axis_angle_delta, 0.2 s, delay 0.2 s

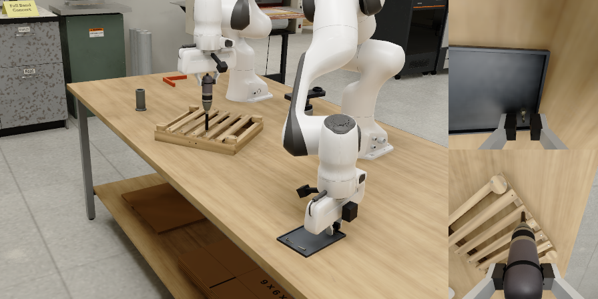R 509 114 242, 0 1 -100, 100 0 0, 35. L 498 738 21, -10 -2 -99, -97 -23 11, 14. Camera 1286 1488 658, -49 -79 -38, -86 52 3

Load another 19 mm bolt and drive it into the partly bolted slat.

right position: 0.0 0.0 -0.2; rotation: 0.00 0.00 1.00 2.5; gripper: 0.0
left position: 0.0 0.0 -0.2; rotation: 0.25 -0.81 0.54 0.1
